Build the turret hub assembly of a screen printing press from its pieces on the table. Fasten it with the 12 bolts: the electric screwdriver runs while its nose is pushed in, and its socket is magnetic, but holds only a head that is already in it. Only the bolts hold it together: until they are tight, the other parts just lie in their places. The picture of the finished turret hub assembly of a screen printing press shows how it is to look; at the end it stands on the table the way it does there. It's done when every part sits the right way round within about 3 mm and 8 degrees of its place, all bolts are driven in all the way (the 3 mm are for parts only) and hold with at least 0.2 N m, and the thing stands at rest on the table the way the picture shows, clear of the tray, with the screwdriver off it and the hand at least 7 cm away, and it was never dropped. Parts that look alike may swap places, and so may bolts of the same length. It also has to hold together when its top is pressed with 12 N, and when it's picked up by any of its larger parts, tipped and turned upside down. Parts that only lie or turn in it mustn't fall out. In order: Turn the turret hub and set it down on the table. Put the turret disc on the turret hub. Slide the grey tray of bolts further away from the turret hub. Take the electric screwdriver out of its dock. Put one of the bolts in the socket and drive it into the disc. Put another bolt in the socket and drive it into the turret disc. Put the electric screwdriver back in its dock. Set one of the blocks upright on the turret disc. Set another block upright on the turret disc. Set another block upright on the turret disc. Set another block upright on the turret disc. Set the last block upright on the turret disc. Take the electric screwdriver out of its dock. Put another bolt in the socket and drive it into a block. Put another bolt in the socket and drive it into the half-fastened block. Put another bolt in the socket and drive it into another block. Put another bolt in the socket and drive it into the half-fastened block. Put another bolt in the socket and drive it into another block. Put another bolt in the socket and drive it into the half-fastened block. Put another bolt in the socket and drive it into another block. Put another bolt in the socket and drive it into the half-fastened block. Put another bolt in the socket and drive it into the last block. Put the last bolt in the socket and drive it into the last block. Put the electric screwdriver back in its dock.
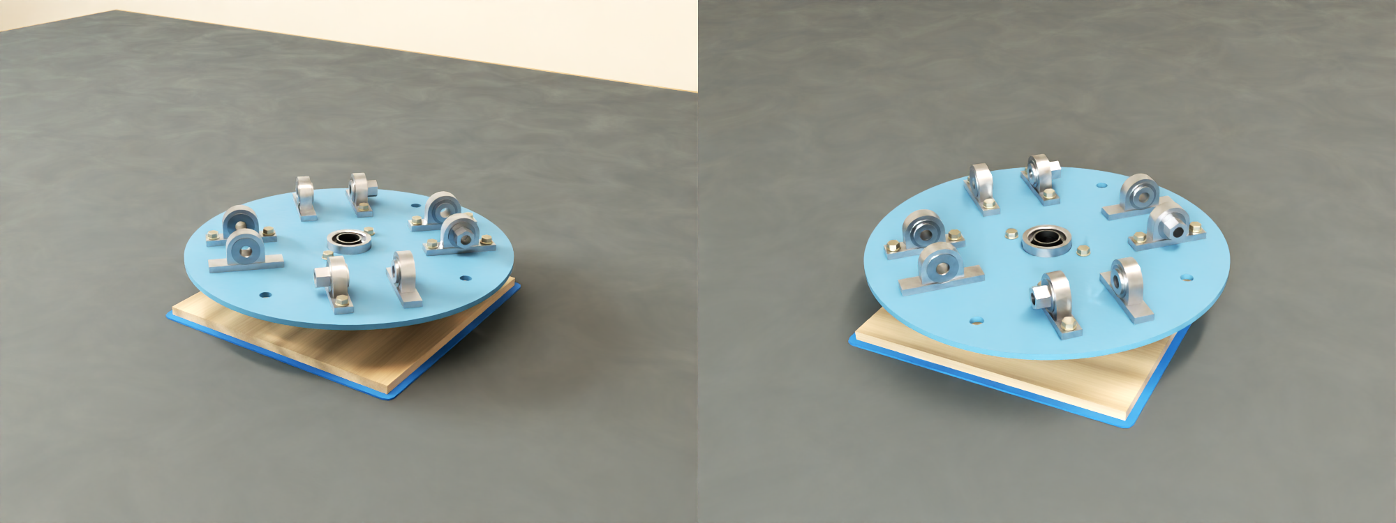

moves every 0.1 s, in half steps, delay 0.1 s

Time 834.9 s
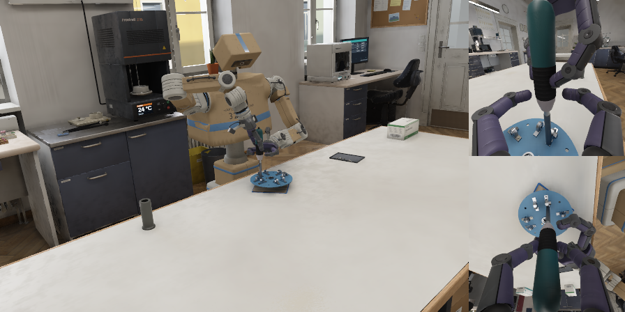C518 R519617629536592514467499594024t500481645i500521645e439548620 L517624628458500409409499542045t500531630i500470630e573634741

R501492504
hold
hold
hold
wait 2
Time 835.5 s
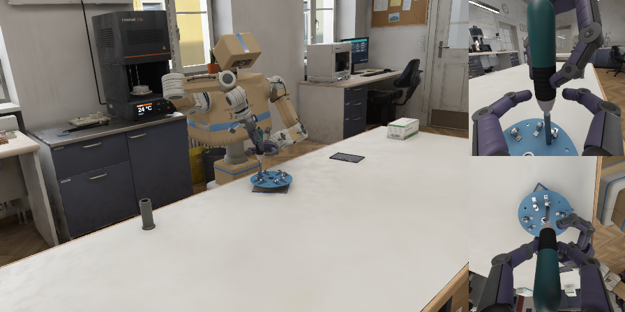C518 R519617629536592514466499594024t500481645i500521646e439547620 L517624628458500409409499542045t500531630i500470630e573634741

hold
hold
hold
hold
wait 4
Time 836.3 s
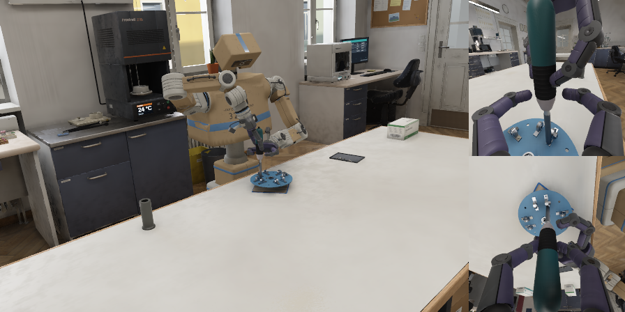C518 R519617629536592514466499594024t500481645i500521646e439547620 L517624628458500409409499542045t500531630i500470630e573634741

hold
hold
hold
hold
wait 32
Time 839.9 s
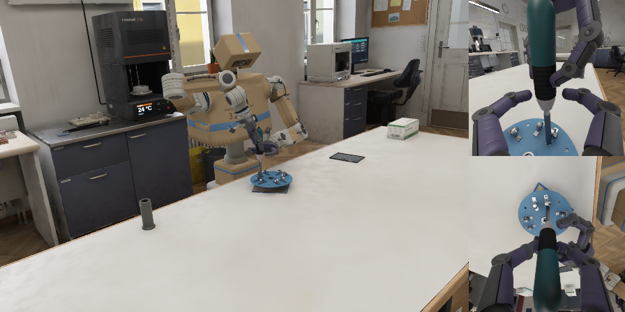C518 R519617629536592514466499594024t500481645i500521646e439547620 L517624628458500409409499542045t500531630i500470630e573634741

hold
hold
hold
hold
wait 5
